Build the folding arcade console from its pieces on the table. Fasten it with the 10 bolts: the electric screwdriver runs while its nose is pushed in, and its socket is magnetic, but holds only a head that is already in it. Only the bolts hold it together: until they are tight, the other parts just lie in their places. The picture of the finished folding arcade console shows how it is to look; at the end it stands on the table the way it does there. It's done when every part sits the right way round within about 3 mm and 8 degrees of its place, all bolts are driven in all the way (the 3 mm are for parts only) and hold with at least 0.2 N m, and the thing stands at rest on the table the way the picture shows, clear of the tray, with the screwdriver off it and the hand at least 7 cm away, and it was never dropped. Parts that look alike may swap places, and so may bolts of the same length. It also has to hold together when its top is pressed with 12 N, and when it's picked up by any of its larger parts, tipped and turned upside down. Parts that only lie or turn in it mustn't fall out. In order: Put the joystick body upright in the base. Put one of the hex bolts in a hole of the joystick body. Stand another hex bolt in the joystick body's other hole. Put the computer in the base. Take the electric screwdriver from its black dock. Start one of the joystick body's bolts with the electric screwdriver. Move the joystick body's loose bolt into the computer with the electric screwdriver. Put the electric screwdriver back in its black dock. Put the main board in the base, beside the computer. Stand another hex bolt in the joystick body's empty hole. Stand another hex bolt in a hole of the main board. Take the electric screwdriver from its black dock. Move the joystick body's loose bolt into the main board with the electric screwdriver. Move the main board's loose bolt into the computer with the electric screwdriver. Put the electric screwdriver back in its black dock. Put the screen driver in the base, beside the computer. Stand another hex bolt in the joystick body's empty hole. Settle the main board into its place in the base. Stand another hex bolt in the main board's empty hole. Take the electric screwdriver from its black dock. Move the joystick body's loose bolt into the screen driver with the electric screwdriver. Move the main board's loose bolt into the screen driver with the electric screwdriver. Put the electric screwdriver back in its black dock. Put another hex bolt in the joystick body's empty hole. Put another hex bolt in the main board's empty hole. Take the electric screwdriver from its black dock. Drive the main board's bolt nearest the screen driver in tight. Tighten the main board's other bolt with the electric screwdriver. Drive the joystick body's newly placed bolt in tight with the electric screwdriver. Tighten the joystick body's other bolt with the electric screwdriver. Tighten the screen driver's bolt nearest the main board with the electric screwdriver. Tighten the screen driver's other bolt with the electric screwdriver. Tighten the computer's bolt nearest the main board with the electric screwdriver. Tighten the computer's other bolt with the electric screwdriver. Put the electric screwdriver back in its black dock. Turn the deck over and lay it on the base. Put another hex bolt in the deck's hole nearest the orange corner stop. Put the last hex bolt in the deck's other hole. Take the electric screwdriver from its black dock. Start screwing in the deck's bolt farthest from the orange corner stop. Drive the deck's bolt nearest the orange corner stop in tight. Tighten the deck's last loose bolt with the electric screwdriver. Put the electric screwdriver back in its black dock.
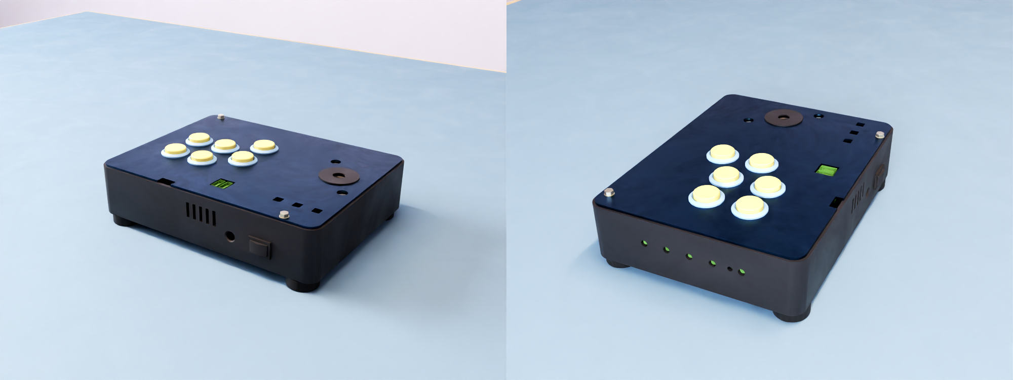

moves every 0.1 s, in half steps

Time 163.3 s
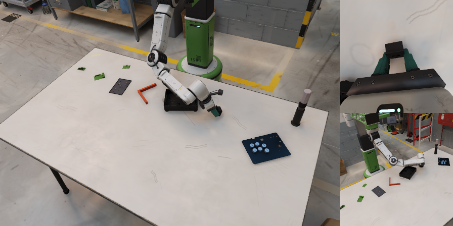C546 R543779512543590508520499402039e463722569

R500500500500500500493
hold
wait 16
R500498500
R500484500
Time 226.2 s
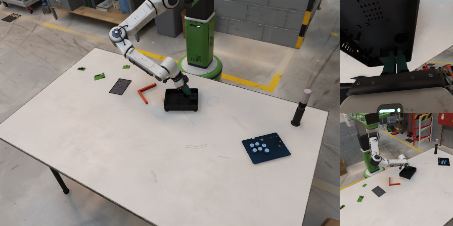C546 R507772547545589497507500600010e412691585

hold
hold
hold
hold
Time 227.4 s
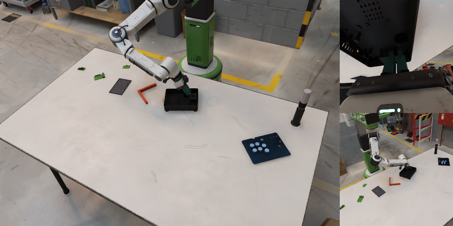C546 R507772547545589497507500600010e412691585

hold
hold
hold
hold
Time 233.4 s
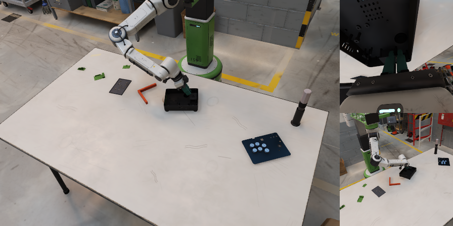C546 R507772547545589497507500600010e412691585

hold
hold
hold
hold
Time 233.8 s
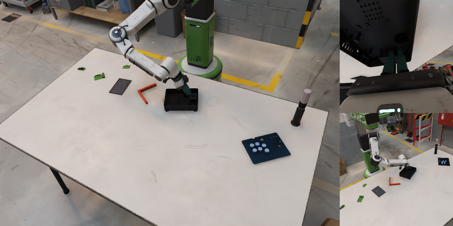C546 R507772547545589497507500600010e412691585

hold
hold
hold
hold
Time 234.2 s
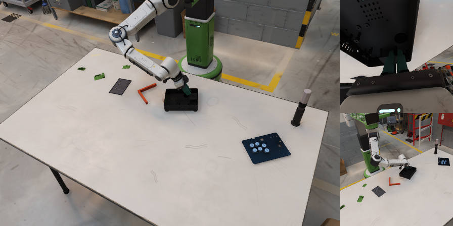C546 R507772547545589497507500600010e412691585

hold
hold
hold
hold
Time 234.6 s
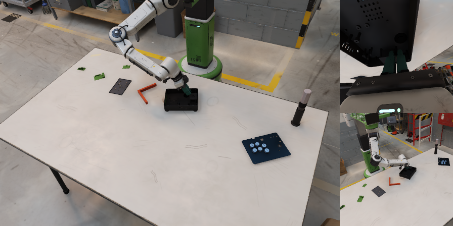C546 R507772547545589497507500600010e412691585

hold
hold
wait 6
R498492501
R498480501
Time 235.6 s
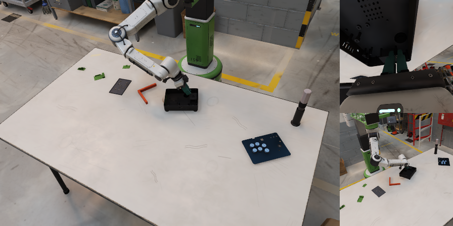C546 R507770547545589497507500600010e412690585

R492468506496492500500
R481458521490480498500
R470460533484468495512
R459476543478458493500
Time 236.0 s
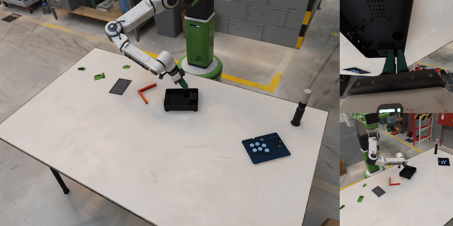C546 R502763552547588497490510599010e407685590

R453488549476452492500
R449490550471448492500
R448492551470446493500
R445494550470446493500
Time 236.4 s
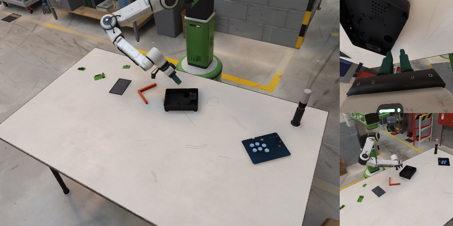C546 R491761563553585497455531584022e398683608

R442496545467448492500
R441496539466448490500
R439498531464448491500e491518601
R438504527464448491500
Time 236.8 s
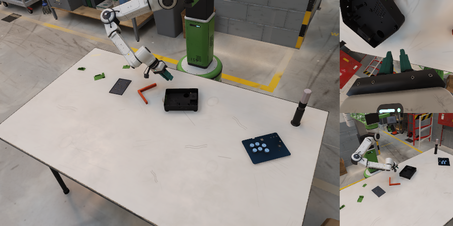C546 R478760571559581497432552551022e394684630

R434506525462448492500
R431508519462450492500
R428508517462450492500
R425510516460450491500
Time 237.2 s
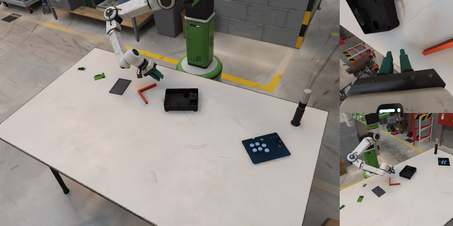C546 R463762575565576498424565507022e396689647

R424512514460452491500
R428514512460454491500
R429514514458454492500
R425512516455454491500
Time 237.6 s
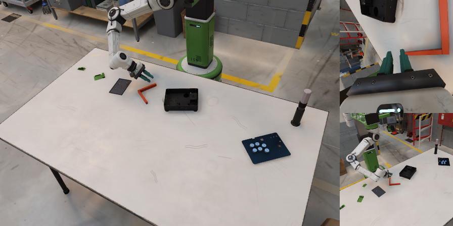C546 R447765578570571499434565462022e399695656

R423510517455454491500
R425512516455456491500
R425514516455456491500
R426514517455458491500
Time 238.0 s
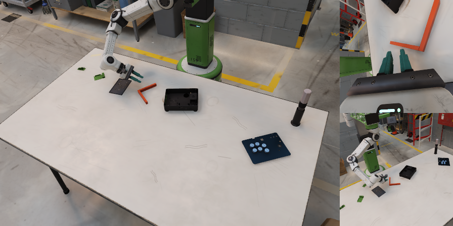C546 R430767581576566499457549424022e401699658

R426514517453458492500
R427514519453460492500
R427514519453462492500
R430512517456464493500
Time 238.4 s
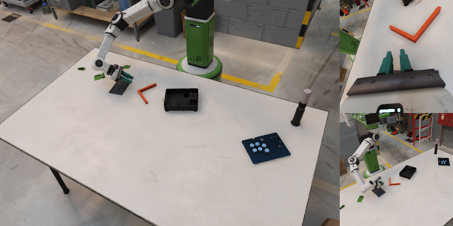C546 R414770586580560500484521404022e402703654

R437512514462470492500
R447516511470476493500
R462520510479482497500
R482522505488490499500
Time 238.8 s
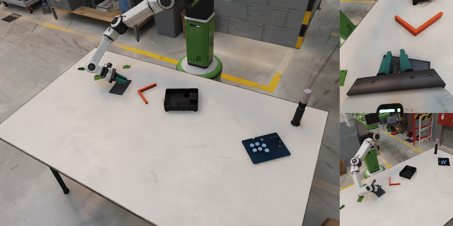C546 R404774588582557500500501400022e402705647

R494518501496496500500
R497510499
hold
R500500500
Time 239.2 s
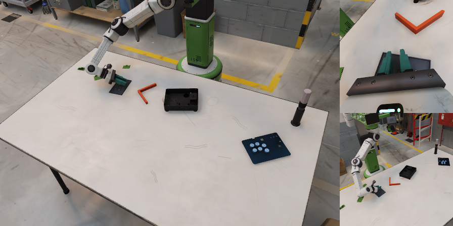C546 R404776588582557501501500400022e403706645

hold
hold
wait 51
R499494498501502502500
R498480496504506504500
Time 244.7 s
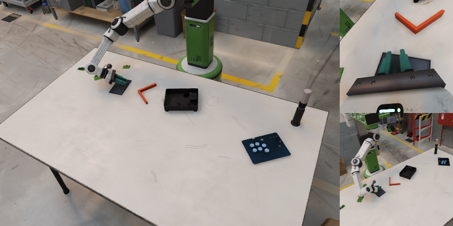C546 R404776588582557500500501400022e402706645

R497468495509514513500
R497464495516526523500
R495464494522538529500
R494464492523546531500
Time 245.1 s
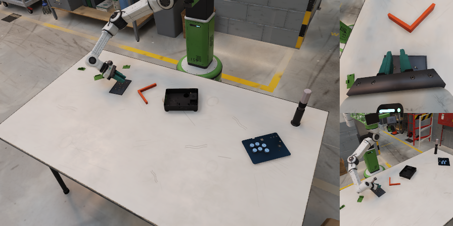C546 R403769586572570494481510402022e401699656

R491462491519552533500
R490462489515554530500
R489464492514554527500
R492468493509550522500
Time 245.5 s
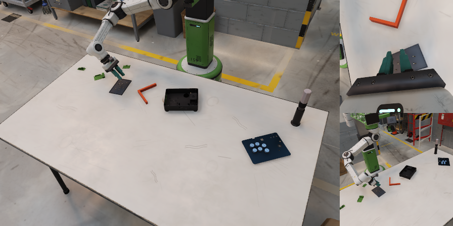C546 R401761584549585480443514419022e401689670

R493472495505544518500
R491478496503538514500
R488484495500534513500
R487486493499532512500
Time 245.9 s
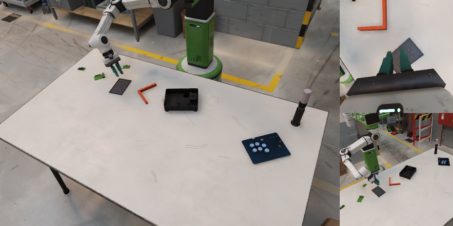C546 R399756583530591471421507439022e403682677

R485490492498532510500
R480494492496532511500
R480498492496532511500
R479500490494532510500
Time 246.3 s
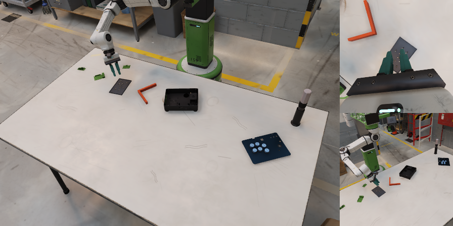C546 R395755581515592463408499460022e404679681

R479504490493534508500e509506513
R483508493493534508500
R487512493491532509500
R489518496488534508500
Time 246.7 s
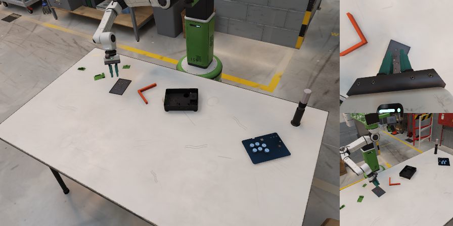C546 R391757580500590456402492484022e406681683

R490522498486538507500
R487528497479546508500e537558528
R486532498473552509500
R487534500468552507500
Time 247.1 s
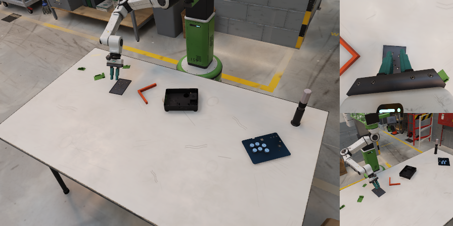C546 R389763579479582447403487518022e414693689

R487534500465552506500
R487534500462550506500
R487532502464544505500
R490532503468534503500
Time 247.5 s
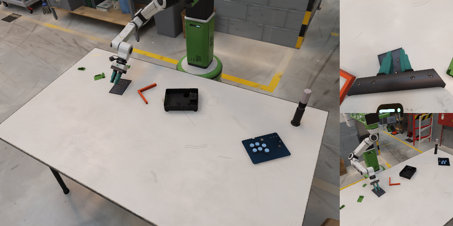C546 R386770579455565439416493554022e437719694

R494532501476524501500
R496528502485514501500
R498520501
R501510502
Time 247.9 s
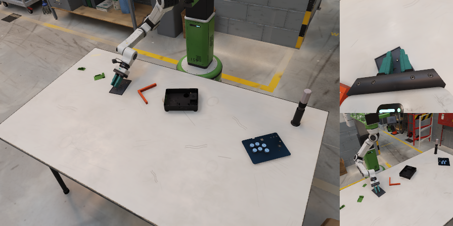C546 R385776579448557437423500564022e449728692

hold
hold
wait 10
R500500500500500500492
R500506500500498500500
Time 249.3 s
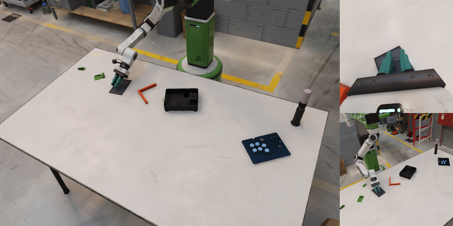C546 R385776579448557437423500564022e449728692

R501512497500496500500e501502497
R501516497500496500500
R502514499e511512495
R502510499500500500495
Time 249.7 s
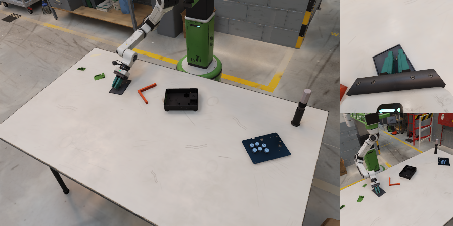C546 R385779579449558436422500562014e449729691

R502504499
R501502502
R501502502
R500502500
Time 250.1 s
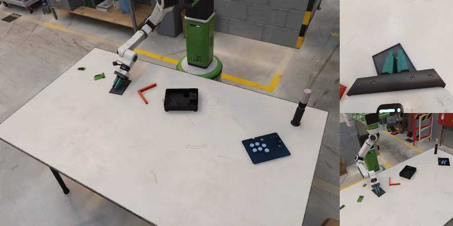C546 R385780579449557436422500562011e450730691

hold
R500502500500500500496
hold
R500502500500500500496
hold
R500502500500500500497
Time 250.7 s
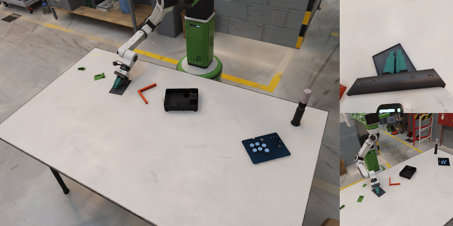C546 R385780579449557436422500562006e450730691

hold
hold
hold
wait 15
R500500500
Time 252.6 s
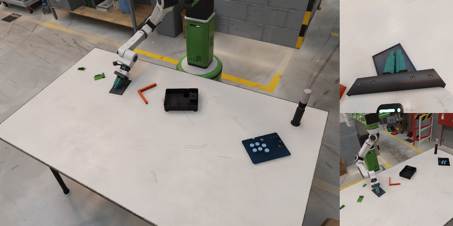C546 R385780579449557435422500562006e450730691

R502490499502500499500
R503474496
R514458484504500496500
R529450469510500493500
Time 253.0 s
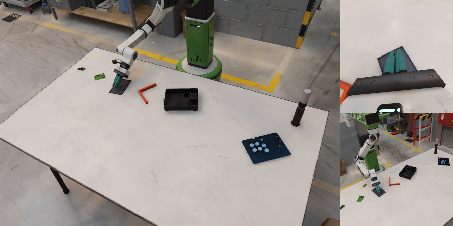C546 R387774577450560437422500562006e450730691

R544446453513500491500
R550446443516500487500
R553444437518500486500
R556442438518498486500
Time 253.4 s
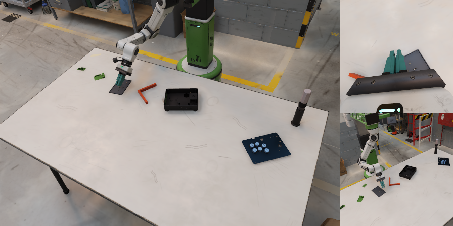C546 R398762565456571445421500562006e446736678

R561446440518500486500
R565452442520500486500
R569458445520500486500
R570462449520500486500
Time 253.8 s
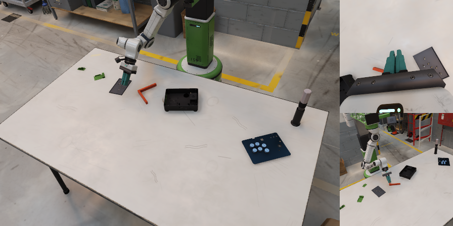C546 R412752553465582455421500561006e438741657

R576468450520500486500e443480397
R582472449520500486500e418452400
R587476451520498487500e410432398
R594480455520498486500e423428393
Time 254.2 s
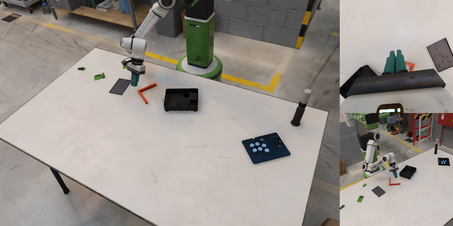C546 R430746542474591468421499561006e423732634

R595488458520498486500e443430392
R596496460518500486500e462432394
R598500464517500485500e476434395
R598500468519498484500e489436398
